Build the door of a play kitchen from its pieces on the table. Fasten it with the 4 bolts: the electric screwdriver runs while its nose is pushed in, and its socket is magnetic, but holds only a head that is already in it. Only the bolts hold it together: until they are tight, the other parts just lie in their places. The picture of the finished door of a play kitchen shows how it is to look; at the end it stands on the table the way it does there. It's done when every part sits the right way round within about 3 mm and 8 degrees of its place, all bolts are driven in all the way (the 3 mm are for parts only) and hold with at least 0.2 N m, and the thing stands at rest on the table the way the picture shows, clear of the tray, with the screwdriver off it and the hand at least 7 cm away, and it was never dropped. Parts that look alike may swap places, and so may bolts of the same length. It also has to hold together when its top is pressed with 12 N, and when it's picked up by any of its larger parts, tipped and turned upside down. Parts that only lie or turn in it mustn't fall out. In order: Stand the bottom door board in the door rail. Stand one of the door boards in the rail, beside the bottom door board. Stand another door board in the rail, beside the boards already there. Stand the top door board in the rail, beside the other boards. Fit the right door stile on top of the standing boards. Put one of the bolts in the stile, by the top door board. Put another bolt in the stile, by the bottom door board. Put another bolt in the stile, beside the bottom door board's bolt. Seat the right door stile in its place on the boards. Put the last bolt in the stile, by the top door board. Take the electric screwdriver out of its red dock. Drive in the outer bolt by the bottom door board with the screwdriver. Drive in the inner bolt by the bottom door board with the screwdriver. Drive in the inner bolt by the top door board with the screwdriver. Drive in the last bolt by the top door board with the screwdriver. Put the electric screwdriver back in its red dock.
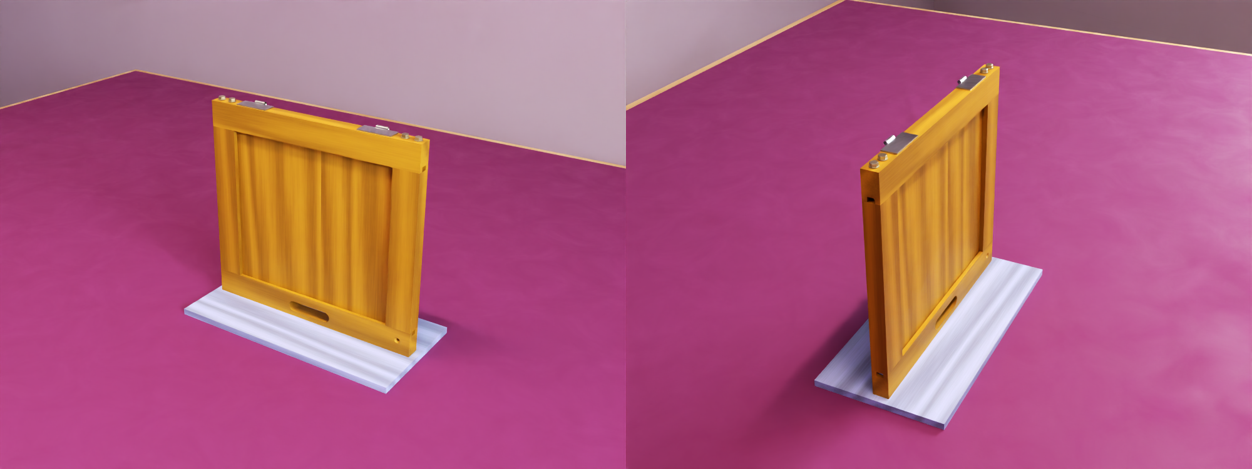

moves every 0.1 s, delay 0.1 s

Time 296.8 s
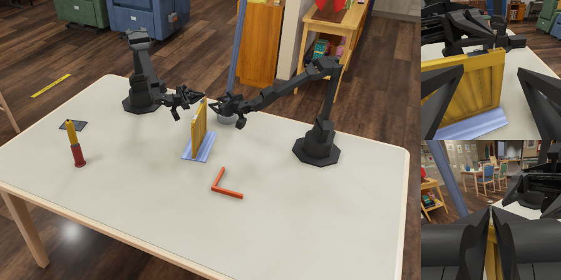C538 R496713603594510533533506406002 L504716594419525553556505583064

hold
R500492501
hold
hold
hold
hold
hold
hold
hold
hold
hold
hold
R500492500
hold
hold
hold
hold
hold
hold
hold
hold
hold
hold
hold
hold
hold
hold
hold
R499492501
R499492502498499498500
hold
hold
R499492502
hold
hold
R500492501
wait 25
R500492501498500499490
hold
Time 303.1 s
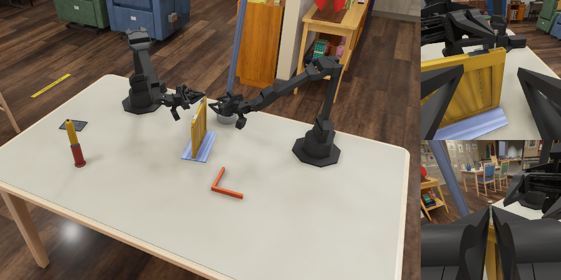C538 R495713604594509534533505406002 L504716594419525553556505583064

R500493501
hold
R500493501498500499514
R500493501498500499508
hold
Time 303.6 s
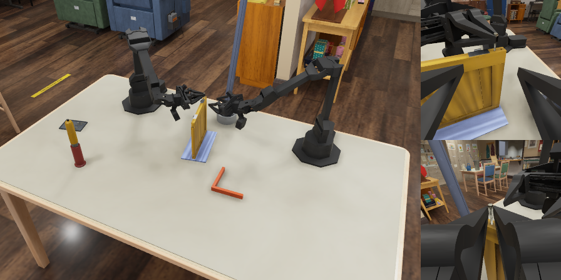C538 R495713604594510534534505406010 L504716594419525553556505583064

hold
R500493501498500499509
hold
hold
hold
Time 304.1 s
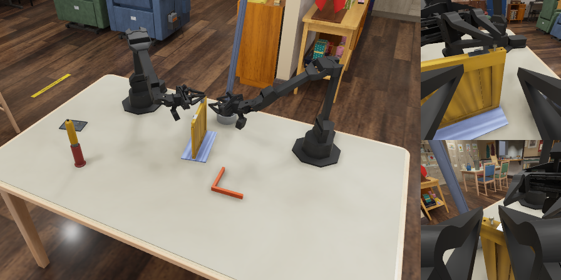C538 R495713604594510534534505406018 L504716594419525553556505583064

R501493501498500499506
hold
hold
hold
hold
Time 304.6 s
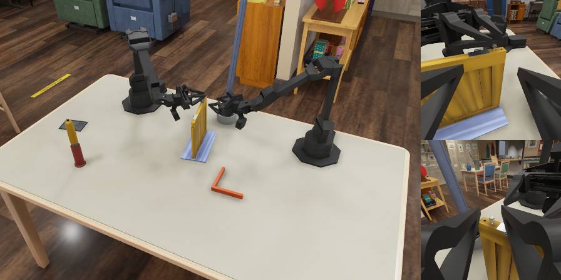C538 R495713604594510534534505406024 L504716594419525553556505583064

hold
hold
hold
hold
hold
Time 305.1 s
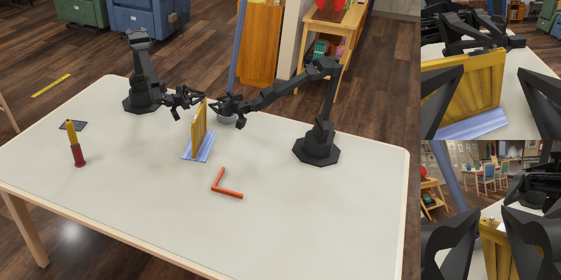C538 R495713604594510534534505406024 L504716594419525553556505583064

hold
hold
hold
hold
hold
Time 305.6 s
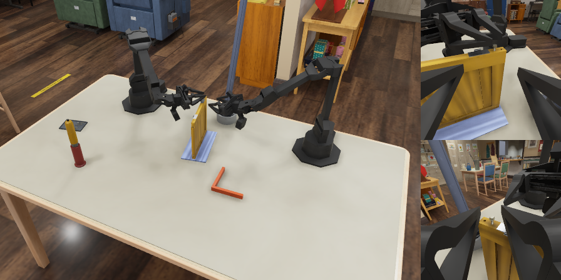C538 R495713604594510534534505406024 L504716594419525553556505583064

hold
hold
hold
hold
hold
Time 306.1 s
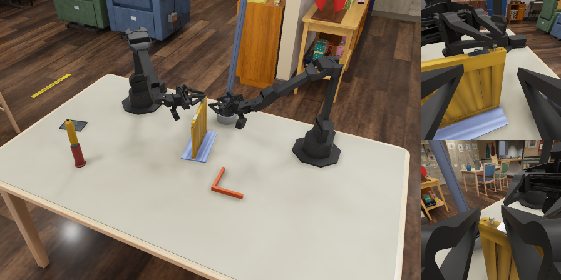C538 R495713604594510534534505406024 L504716594419525553556505583064

hold
hold
hold
hold
hold
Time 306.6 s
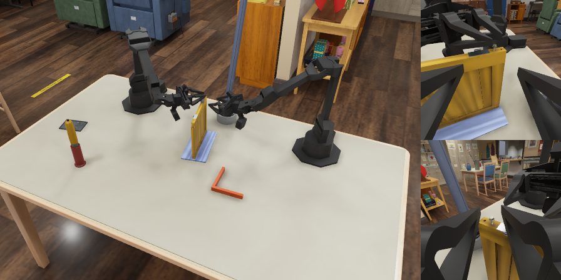C538 R495713604594510534534505406024 L504716594419525553556505583064

hold
hold
hold
hold
hold
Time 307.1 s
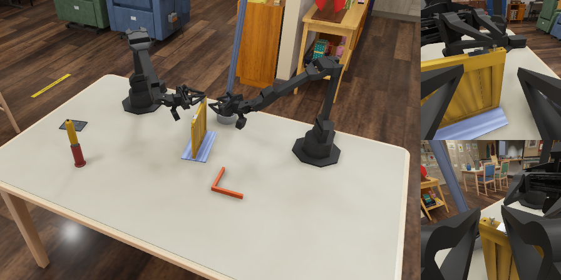C538 R495713604594510534534505406024 L504716594419525553556505583064

hold
hold
hold
hold
hold
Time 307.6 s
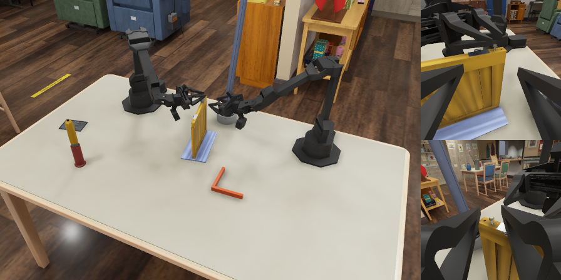C538 R495713604594510534534505406024 L504716594419525553556505583064

hold
hold
hold
hold
hold
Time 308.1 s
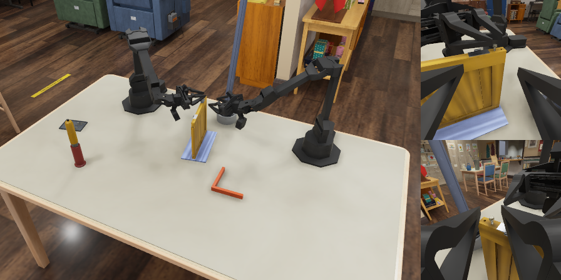C538 R495713604594510534534505406024 L504716594419525553556505583064

hold
hold
hold
hold
hold
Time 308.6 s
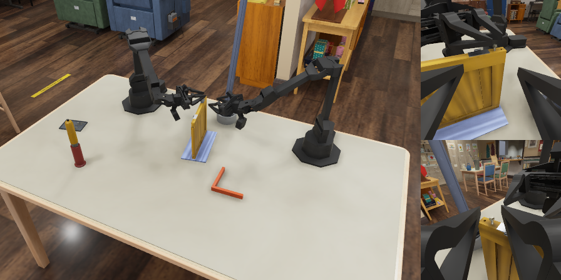C538 R495713604594510534534505406024 L504716594419525553556505583064

hold
hold
hold
hold
hold
